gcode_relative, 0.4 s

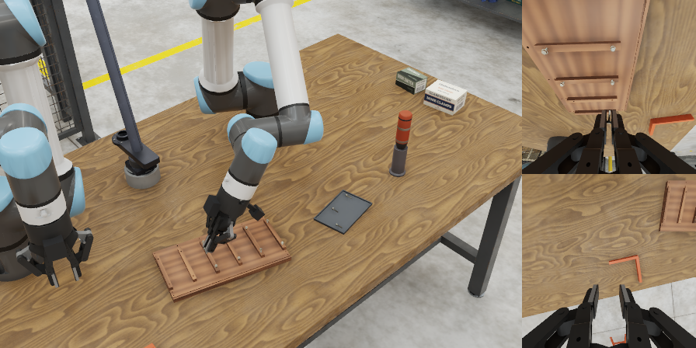R 481 -421 301, 1 -1 -100, 27 96 0, 30. L 433 -65 105, -13 -46 -88, 96 -30 2, 6. Camera 1312 -627 1140, -60 49 -63, 65 76 -2

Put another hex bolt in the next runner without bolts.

T1 G91 G1 X0.0 Y0.1 Z0.0
T2 G91 G1 X-3.7 Y-29.9 Z-36.4 A-5.7 B6.8 C6.4 S4.9
